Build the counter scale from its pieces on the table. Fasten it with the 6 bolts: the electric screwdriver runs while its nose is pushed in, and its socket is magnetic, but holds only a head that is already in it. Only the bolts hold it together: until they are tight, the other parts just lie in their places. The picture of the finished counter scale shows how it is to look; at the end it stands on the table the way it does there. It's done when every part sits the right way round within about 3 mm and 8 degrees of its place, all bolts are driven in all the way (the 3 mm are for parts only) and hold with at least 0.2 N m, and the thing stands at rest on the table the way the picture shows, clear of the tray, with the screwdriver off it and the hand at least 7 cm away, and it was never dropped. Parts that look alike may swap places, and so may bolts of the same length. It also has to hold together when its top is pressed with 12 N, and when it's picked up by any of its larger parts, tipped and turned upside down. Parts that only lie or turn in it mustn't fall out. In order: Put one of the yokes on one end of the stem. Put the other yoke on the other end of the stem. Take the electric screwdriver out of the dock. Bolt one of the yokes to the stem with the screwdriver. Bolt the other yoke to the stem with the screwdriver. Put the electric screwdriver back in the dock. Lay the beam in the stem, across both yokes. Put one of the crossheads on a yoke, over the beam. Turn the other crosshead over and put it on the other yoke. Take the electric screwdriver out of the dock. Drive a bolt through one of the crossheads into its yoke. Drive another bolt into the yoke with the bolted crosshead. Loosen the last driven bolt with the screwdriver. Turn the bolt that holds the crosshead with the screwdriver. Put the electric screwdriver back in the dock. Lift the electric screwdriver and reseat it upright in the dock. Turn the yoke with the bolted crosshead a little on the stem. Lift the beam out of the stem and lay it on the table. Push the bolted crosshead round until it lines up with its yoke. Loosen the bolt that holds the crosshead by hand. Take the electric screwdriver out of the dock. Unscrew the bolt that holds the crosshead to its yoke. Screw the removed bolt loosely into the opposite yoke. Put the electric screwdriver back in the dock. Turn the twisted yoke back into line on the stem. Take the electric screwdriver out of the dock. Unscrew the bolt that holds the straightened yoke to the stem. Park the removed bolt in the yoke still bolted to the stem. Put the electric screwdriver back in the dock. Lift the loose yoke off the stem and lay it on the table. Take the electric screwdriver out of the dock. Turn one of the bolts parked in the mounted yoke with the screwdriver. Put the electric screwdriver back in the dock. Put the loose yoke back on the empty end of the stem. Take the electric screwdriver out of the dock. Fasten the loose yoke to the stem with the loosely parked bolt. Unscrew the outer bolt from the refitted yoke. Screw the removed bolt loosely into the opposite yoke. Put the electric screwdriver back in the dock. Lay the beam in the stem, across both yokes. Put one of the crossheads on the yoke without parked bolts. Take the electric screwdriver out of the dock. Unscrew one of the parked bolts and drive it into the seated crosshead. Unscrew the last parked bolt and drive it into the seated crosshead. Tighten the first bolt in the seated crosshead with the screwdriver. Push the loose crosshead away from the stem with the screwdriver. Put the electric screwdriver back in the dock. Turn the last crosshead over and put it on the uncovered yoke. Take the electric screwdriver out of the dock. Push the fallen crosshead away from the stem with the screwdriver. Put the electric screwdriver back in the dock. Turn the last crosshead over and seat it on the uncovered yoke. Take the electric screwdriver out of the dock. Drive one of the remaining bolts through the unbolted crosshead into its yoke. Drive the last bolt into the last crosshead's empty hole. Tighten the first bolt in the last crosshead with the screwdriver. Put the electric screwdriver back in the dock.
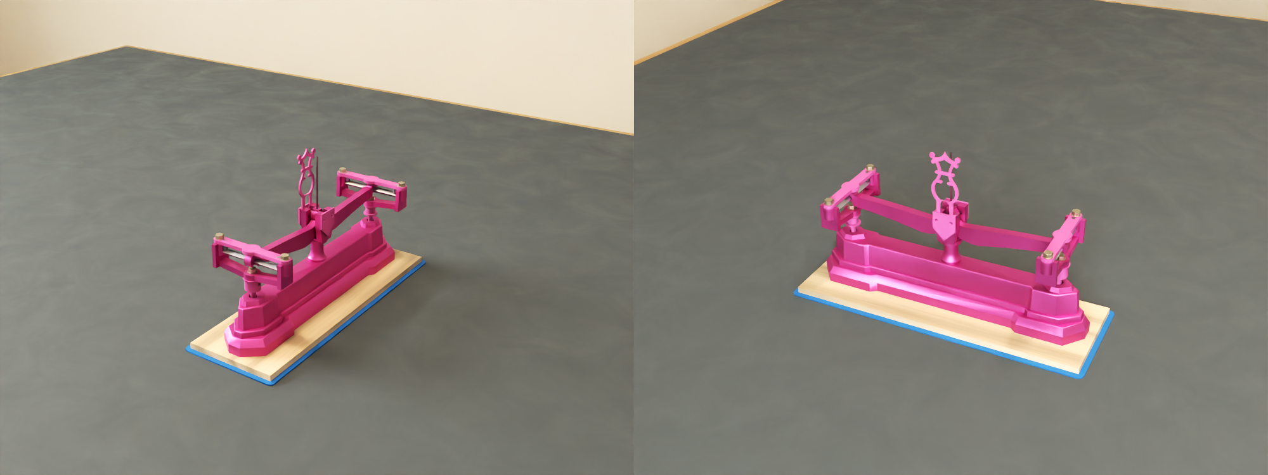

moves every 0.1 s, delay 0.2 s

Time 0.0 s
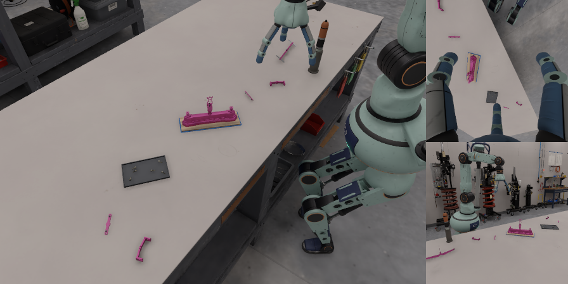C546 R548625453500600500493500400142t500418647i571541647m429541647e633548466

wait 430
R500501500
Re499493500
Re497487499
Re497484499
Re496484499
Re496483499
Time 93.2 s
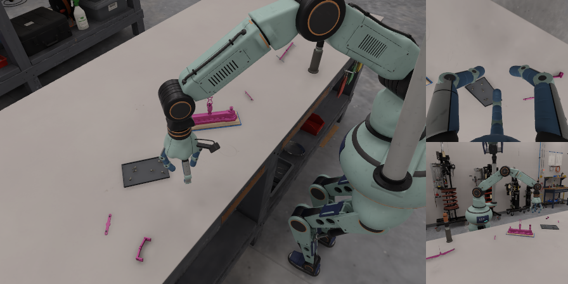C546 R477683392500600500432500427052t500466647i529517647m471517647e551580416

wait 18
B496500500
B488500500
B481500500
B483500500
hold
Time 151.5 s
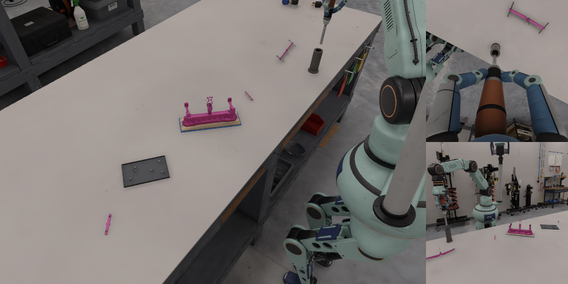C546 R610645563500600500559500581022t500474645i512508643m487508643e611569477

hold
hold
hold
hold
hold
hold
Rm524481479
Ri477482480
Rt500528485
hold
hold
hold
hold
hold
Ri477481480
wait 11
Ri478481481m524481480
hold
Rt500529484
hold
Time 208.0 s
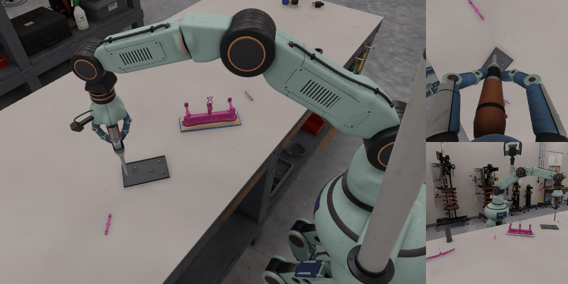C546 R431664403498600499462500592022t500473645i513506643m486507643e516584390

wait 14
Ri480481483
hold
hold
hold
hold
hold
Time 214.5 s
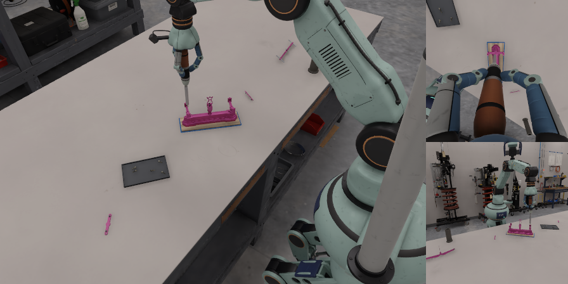C546 R475653473499600500533501594022t500473645i513506643m486507643e541570419

hold
Ri479481482
R500500500
R500502500
R500504500
R500504500
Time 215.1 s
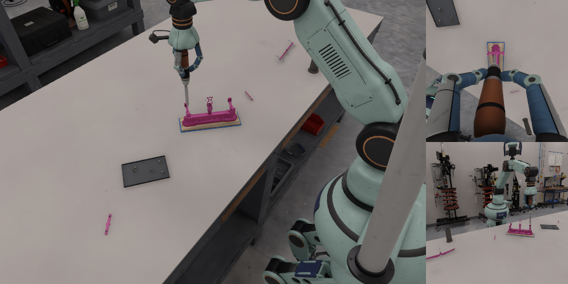C546 R475653473499600500533501594022t500473645i513506643m486507643e540570419

R500504500
R500504500
R500504499
R500504499
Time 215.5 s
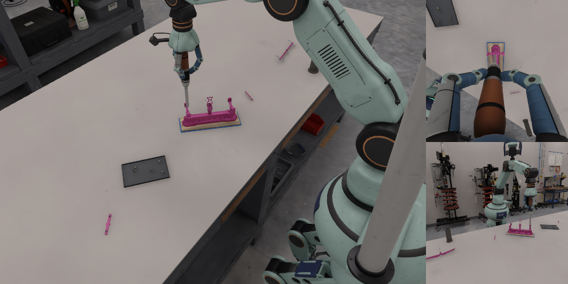C546 R475656473499600500533501594022t500473645i513506643m486507643e540570420

R499504500
R499504501
R500503500
R500503500
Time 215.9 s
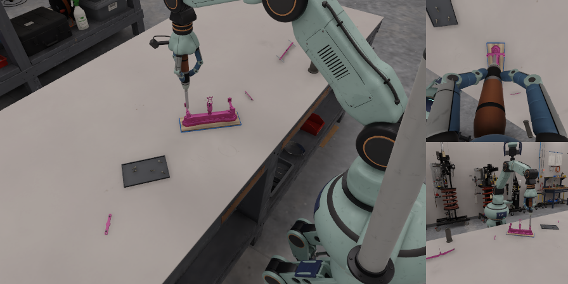C546 R474658473499600500533501594022t500473645i513506643m486507643e539571420

R500503500
R500503499
R500499500t500529484
R500499500
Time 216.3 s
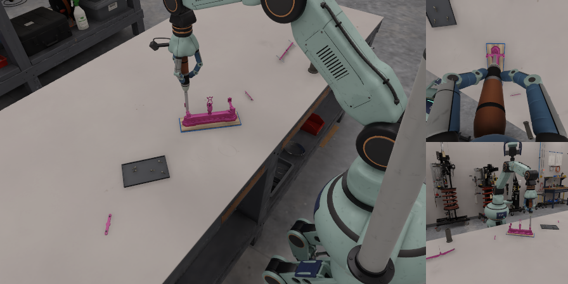C546 R474659473499600500533501594022t500473645i513506643m486507643e539572420

Rt500530484
hold
hold
hold
hold
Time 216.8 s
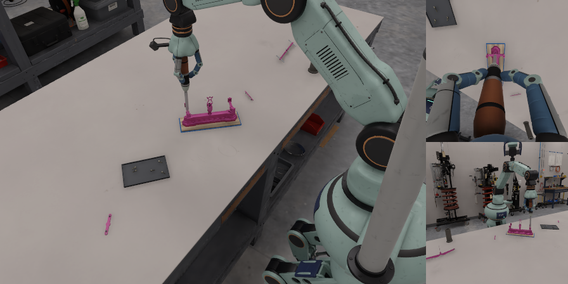C546 R474659473499600500533501594022t500473645i513506643m486507643e539572420

hold
hold
hold
hold
hold
Rm521483483
hold
hold
Rt500530483
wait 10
R501498500
R501497500
R500497500
R500498501
R500500502
R500501501
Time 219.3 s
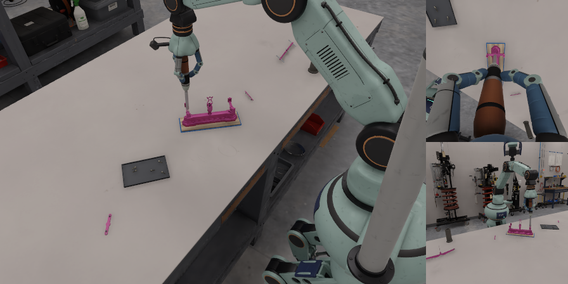C546 R474659473499600500533501594022t500473645i513506643m486507643e539571420

R500502500
R500502499i479482481
Rt500529484
R500499500
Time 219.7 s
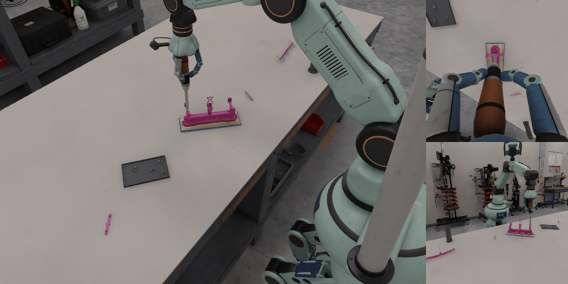C546 R474659474499600500533501594022t500473645i513506643m486507643e539572420

Rt500530484
Rt500530483
hold
hold
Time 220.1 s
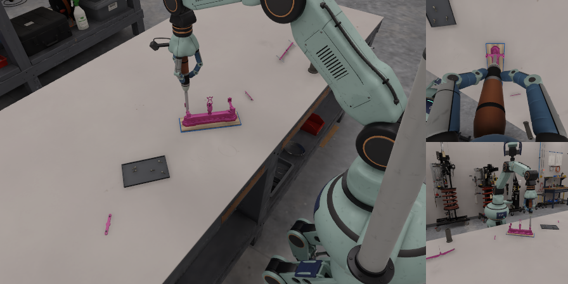C546 R474659474499600499533501594022t500474645i513506643m486507643e539572420

hold
Rt500529484
hold
Rt500530484
Rt500530483
Rm521482482
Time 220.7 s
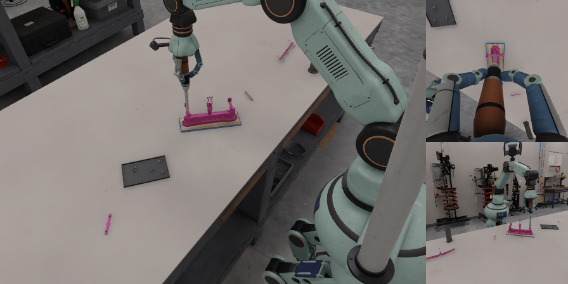C546 R474659474499600500533501594022t500473645i513506643m486507643e539572420

hold
Rt500529484
hold
hold
Rt500530484
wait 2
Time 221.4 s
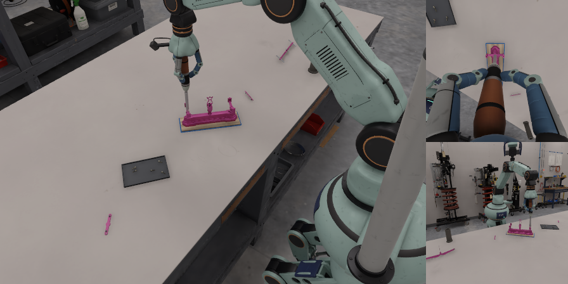C546 R474659474499600500533501594022t500473645i513506643m486507643e539572420

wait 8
R501497500i478482482
hold
R500497500
R499499500
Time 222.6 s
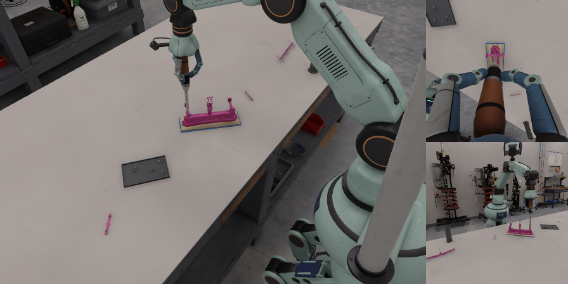C546 R474659474499600500533501594022t500474645i513507643m486507643e539571420

R499500499
R500501499
R500502500
R500502500
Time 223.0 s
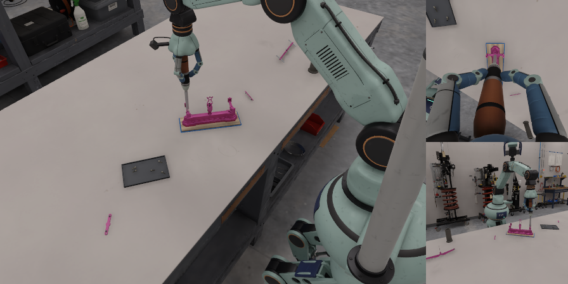C546 R474659473499600499533501594022t500474645i513507643m486507643e539572420

R500502500
R500502500
R500502500
R500501500
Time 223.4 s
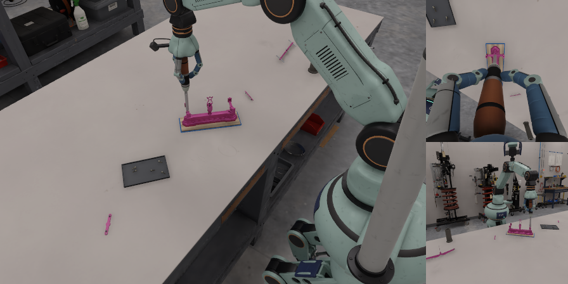C546 R474660474499600500533501594022t500474645i513507643m486507643e539572420

R500502500
R501503500
R500499500t500529484
hold
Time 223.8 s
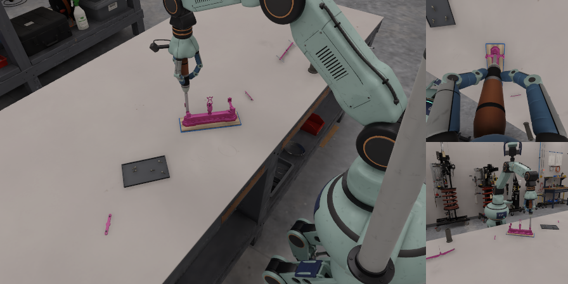C546 R474661474499600500533501594022t500474645i513507643m486507643e539572421

Rt500530483
hold
hold
Rt500529484
hold
Ri478482481
Rt500530483
hold
hold
Rt500529484
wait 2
Rt500530483
hold
Rm522483482
Rt500529484
hold
Rt500530483
hold
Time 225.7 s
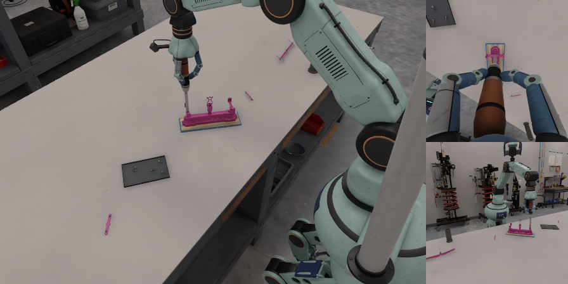C546 R474661474499600499533501594022t500474645i513507643m486507643e539572421

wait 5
R500498500
R500497499
R500497499
hold
R500501500
R500502500
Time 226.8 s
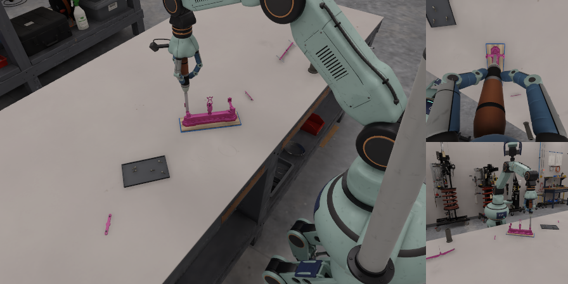C546 R474660473499600500533501594022t500474645i513507643m486507643e539572420

R500502500
R500501500
R500499500t500529484
hold
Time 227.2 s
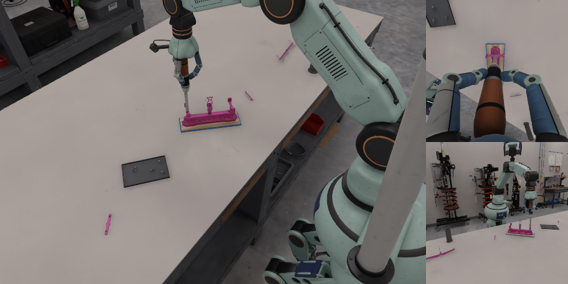C546 R474661473499600499533501594022t500474645i513507643m486507643e539572421

Rt500530483
hold
hold
Rt500529484
hold
hold
Rt500530483
hold
hold
Rt500529484
hold
hold
Rt500530483
hold
Rt500530484
Rt500529484
hold
hold
Rt500530483
hold
Rt500530484
Rt500529484
hold
hold
Rt500530483
hold
Rt500530484
Rt500529484
hold
hold
Rt500530483
hold
Rt500530484
Rt500529484
hold
Rt500530484
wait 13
R500501499
R500503499
R501506500t500529484
R501508501
R500506501
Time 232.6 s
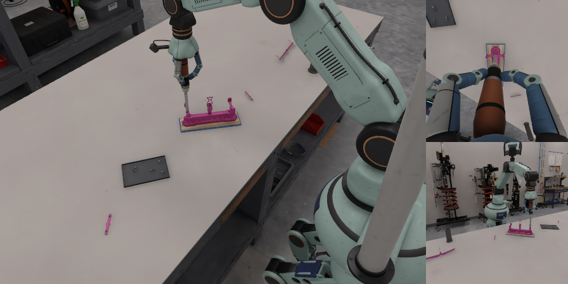C546 R474661473499600500533501594022t500474645i513507643m486507643e539572420

Rm521482483
Rt500528485
R500505500
Rt500529484
